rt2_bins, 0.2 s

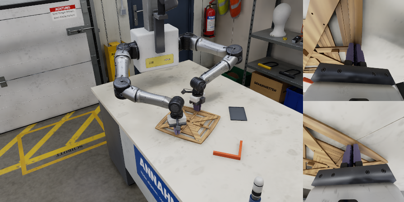R 617 -110 30, 0 0 -100, -17 -99 0, 5. L 455 104 29, 0 0 -100, -41 91 1, 5. Base. Camera 1651 -568 896, -82 26 -51, 33 94 -6

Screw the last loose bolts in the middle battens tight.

0 128 128 127 128 128 40 238 128 128 128 128 128 41 239 128 128 128
